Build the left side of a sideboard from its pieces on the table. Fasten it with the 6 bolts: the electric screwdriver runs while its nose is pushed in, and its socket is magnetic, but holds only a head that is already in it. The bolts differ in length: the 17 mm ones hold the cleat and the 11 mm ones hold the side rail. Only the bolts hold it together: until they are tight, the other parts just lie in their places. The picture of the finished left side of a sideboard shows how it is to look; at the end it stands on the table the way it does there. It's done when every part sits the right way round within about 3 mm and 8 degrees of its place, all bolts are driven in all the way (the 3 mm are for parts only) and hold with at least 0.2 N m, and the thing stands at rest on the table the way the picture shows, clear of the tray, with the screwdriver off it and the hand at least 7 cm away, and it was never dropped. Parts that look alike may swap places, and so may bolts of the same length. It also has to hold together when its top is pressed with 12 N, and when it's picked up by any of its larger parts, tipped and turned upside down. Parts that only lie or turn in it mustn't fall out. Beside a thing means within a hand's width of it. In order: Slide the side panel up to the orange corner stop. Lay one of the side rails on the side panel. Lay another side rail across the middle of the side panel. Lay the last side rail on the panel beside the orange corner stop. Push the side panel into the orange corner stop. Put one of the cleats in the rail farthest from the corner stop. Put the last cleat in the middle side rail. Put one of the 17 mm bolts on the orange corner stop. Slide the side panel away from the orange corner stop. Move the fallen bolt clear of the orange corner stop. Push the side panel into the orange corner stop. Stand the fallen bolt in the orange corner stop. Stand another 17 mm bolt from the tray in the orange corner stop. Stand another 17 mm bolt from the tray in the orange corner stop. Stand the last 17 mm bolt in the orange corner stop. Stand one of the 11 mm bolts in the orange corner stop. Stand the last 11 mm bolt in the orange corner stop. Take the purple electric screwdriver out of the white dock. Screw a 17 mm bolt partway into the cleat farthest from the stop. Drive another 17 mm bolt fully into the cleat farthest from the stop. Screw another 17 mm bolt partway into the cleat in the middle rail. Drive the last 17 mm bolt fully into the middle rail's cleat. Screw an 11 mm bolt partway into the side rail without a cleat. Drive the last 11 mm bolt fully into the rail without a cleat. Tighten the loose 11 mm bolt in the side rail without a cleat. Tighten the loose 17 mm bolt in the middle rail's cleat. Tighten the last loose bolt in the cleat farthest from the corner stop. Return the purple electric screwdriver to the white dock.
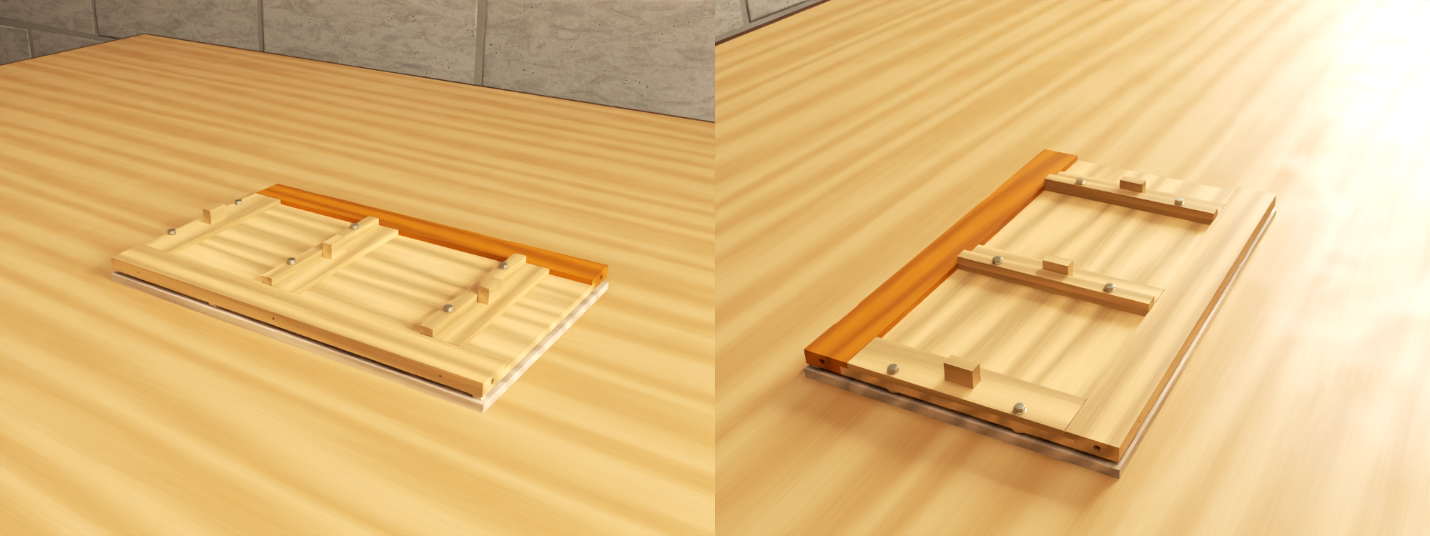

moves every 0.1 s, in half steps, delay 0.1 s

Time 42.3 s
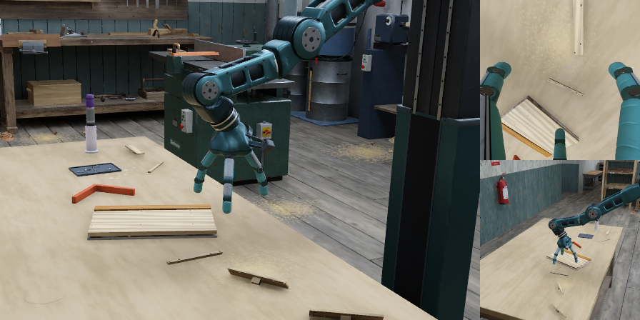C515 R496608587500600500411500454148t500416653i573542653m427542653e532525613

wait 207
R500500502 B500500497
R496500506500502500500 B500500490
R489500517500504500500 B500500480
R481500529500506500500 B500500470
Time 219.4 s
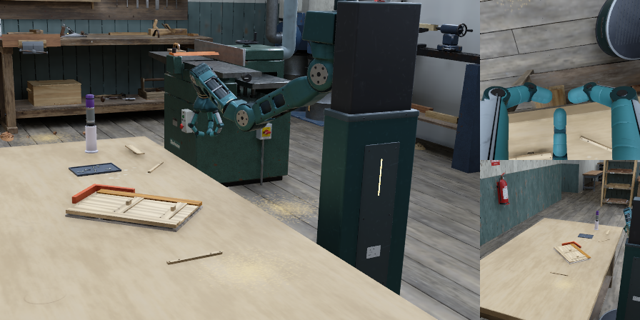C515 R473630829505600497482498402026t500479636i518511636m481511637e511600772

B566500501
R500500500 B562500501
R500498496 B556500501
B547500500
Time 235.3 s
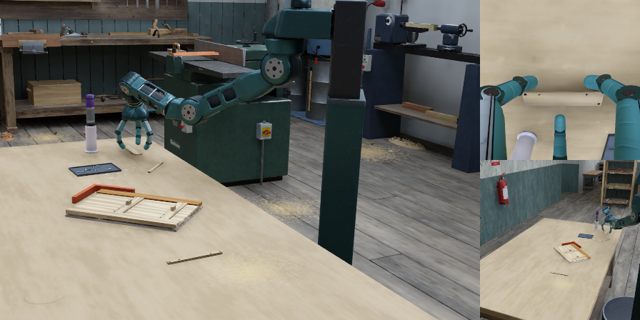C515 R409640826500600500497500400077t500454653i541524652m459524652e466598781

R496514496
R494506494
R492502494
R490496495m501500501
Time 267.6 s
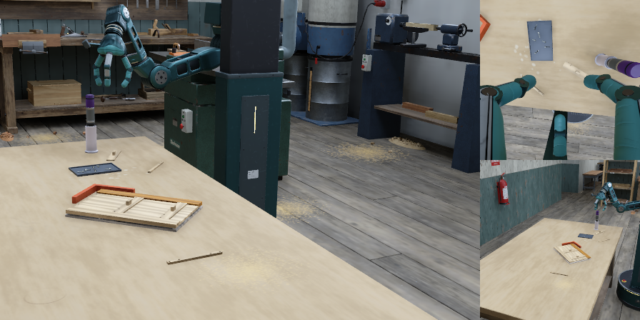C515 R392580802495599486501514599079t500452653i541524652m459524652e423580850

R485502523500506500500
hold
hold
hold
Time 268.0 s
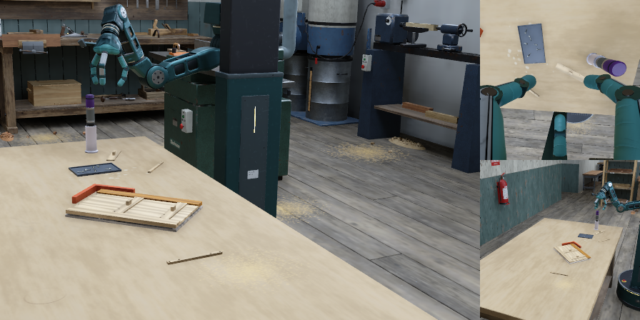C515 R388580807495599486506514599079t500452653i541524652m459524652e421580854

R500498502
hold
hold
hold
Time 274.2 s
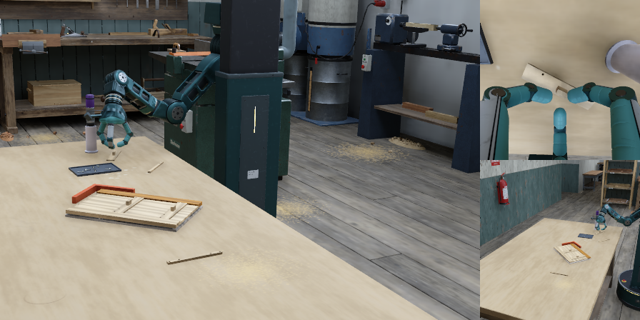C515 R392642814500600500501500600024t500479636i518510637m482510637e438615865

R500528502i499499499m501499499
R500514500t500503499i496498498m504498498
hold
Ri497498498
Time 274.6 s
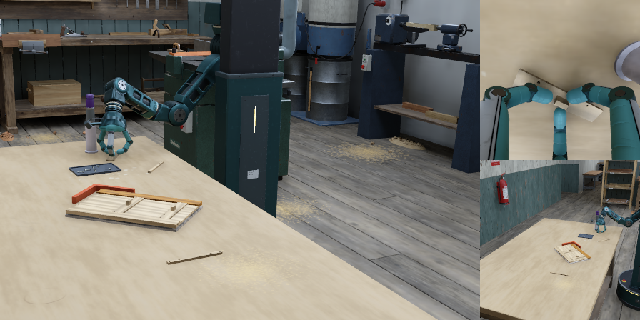C515 R391647814500600500501500600020t500481636i516509636m484509635e440618866

R500500500i498499499
Rt500501500i498499500m502499500
Rt500502500
hold
Rt500502499i498499499m502499499
Rt500502499
hold
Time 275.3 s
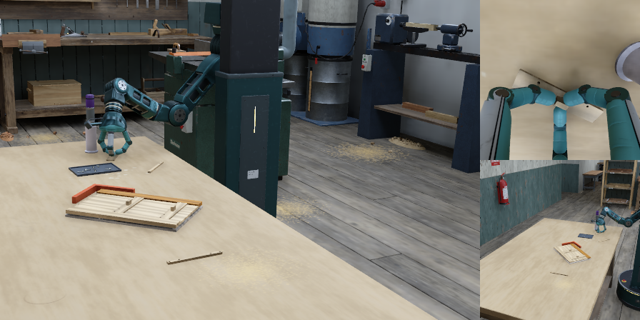C515 R391648814500600500501500600012t500484635i512507635m488507635e440618866

Rt500501500i499499500m501499500
hold
Rt500501500
Ri498499500m502499500
hold
Rt500501500
Ri498499499m502499499
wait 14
R500500500
R500498500
R500490500
R500480500
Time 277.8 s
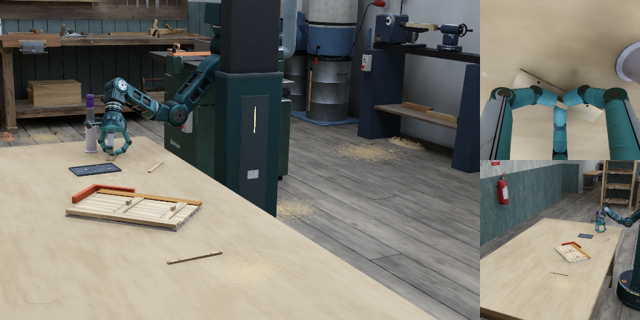C515 R391647814500600500501500600010t500486635i512507635m488507635e440618866

R500466498
R498452496498500500500
R496436490
R491422488496502500500
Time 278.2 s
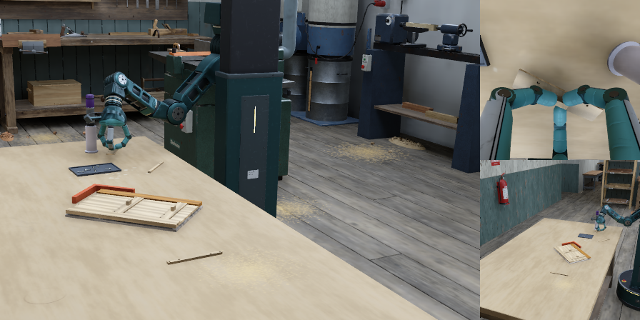C515 R391641813499600500501500600010t500486635i512507635m488507635e438615865

R489414487494502500500
R487408487494502500500
R489406487496502500500
R493404488496502502500
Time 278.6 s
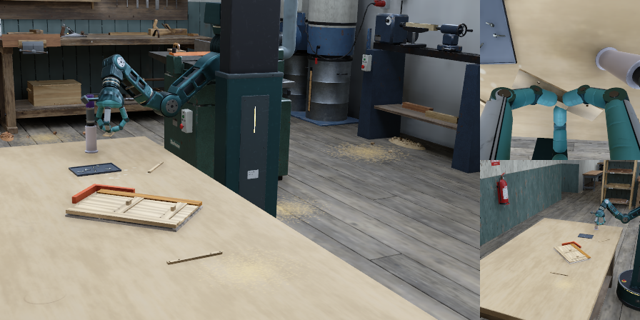C515 R389623810499600496502504600010t500486635i512507635m488507635e432607861

R498402492494502502500
R500400494494502502500
R500406496496502502500
R502418498496500502500
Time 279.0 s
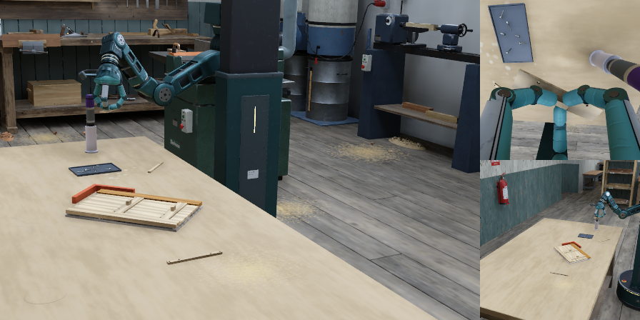C515 R388603808497600492503508600010t500486635i512507635m488507635e426595857

R502438498
R502458500498500500500
R502476500
hold
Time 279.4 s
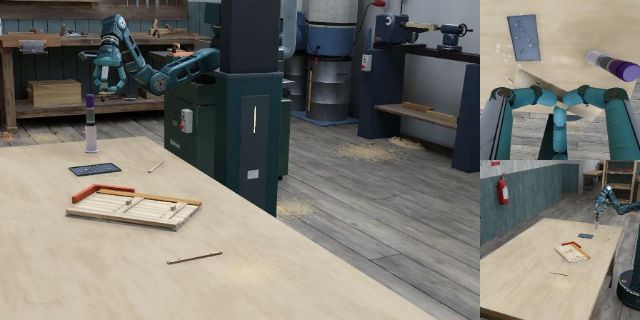C515 R388589808496599490503510599010t500486635i512507635m488507635e423586854

hold
hold
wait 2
R500500502 B500500495
R495500512500504502500i497499498 B500500484
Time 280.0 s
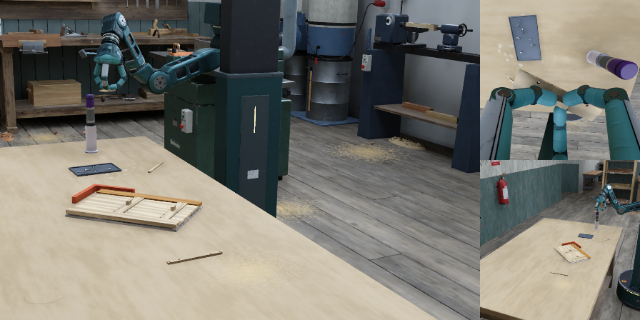C515 R388588808496599490503510599010t500486635i512507635m488507635e423585854

R485498525500508502500 B500500474
R482498531500508500500 B500500474
R491500516
R507500488500496500500m503499498 B495500497
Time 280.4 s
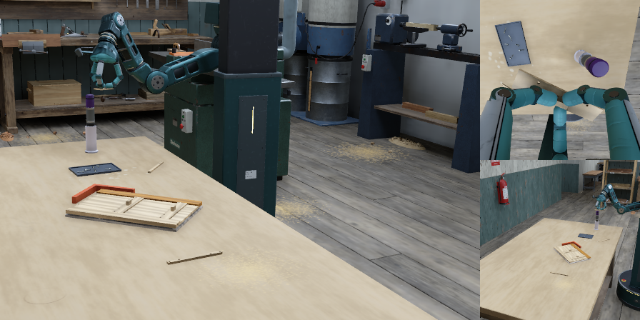C515 R382588819495599491513510599010t500486635i511507635m488507635e420586861

R516500469500492500500m503499498 B487500501
R516498469m503499498 B478500501
R511500481m503499498 B470500501
R504500494500498500500m503499498 B462500500
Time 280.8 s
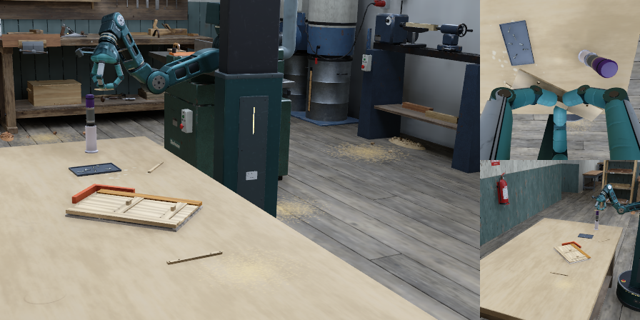C515 R385588812495599490511510599010t500486635i511507635m489507635e423585855

Rm503499498 B455500500
Rm503499498 B448500500
Rm503499498 B442500500
Ri497499498m503499498 B437500500
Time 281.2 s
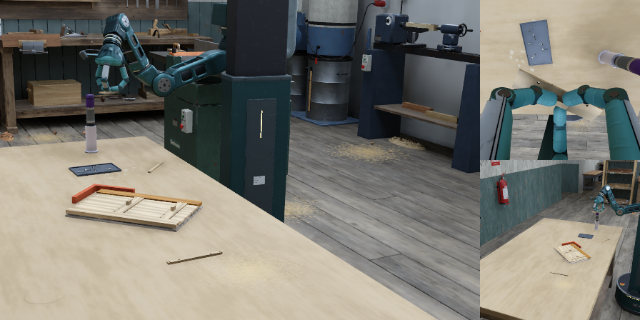C515 R393588794496599490510510599010t500486635i512507635m489507635e430585838

Ri497499498m503499498 B433500500
Ri497499498m503499498 B430500500
Ri497499498m503499498 B428500500
Ri497499498m503499498 B426500500
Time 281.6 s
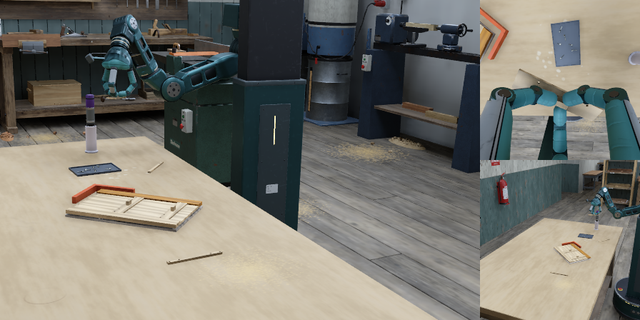C515 R404588769496599490510510599010t500486635i511507635m489507635e441585813

Ri497499498m503499498 B427500500
Ri497499498m503499498 B427500500
Ri497499498m503499498 B430500500
Ri497499498m503499498 B433500500
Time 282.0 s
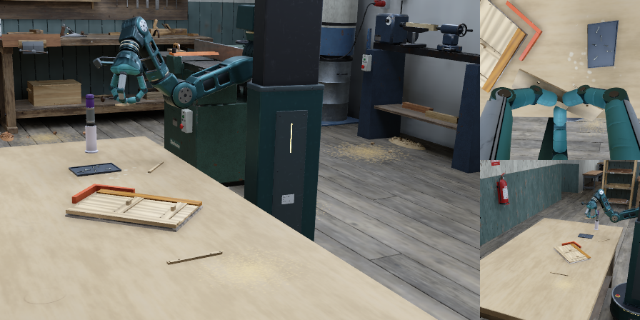C515 R416588740496599490510510599010t500486635i511507635m489507635e453585784

Ri497499498m503499498 B438500500
Ri497499498m503499498 B442500500
Ri497499498m503499498 B449500500
Ri497499498m503499498 B455500500
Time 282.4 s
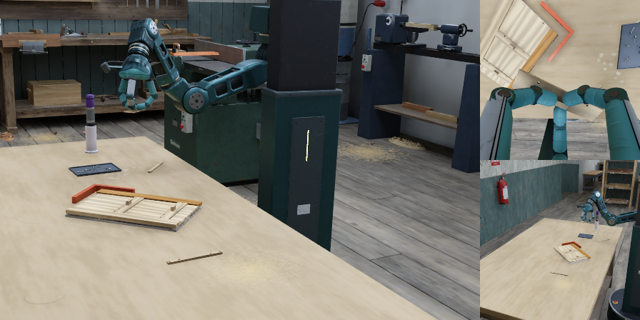C515 R426588716496599490510510599010t500486635i511507635m489507635e464585760

Ri497499498m503499498 B463500500
Ri497499498m503499498 B471500500
Ri497499498m503499498 B479500500
Ri497499498m503499498 B488500500
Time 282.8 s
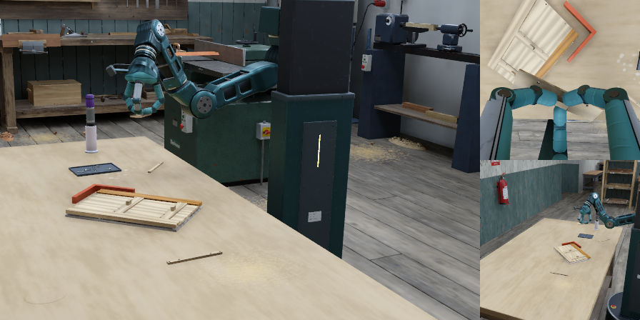C515 R433588701495599490510510599010t500486635i511507635m489507635e470585745

Ri497499498m503499498
R500500500i497499498m503499498 B500500505
R504500494500498500500i497499498m503499498 B500500513
R513500479500494500500i497499498m503499498 B500500523
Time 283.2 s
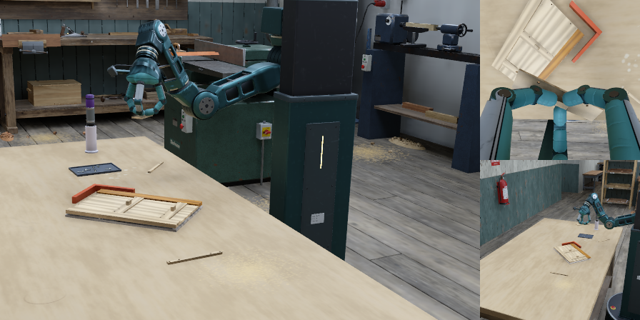C515 R434588698496599490509510599010t500486635i511507635m489507635e471585742

R520500469500492500500i497499498m503499498 B500500531
R522500469500492500500i497499498m503499498 B500500539
R521498473500494500500i497499498m503499498 B500500545
R521498475500494500500i497499498m503499498 B500500552
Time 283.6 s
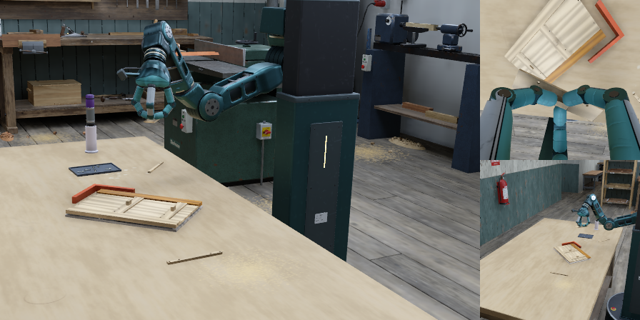C515 R444588683497599490496510599010t500486635i511507635m489507635e476585732

R521500477500494500500i497499498m503499498 B500500558
R521500479500494502500i497499498m503499498 B500500565
R521500481500494500500i497499498m503499498 B500500570
R521498485498494500500i497499498m503499498 B500500574
